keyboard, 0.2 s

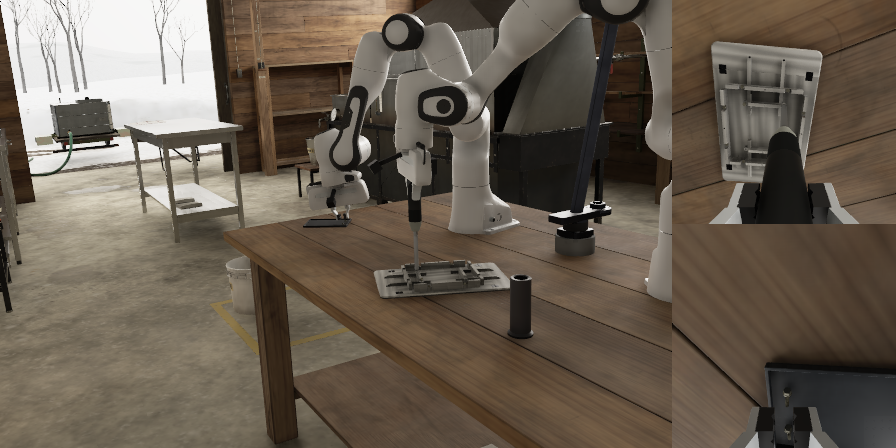R -10 489 2083, 14 99 -4, -96 15 24, 12. L 166 309 1505, -4 100 0, -11 0 99, 31. Camera 523, -2 24 97, 100 6 0

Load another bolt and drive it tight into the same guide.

R> f6 w1 L> f2 x31
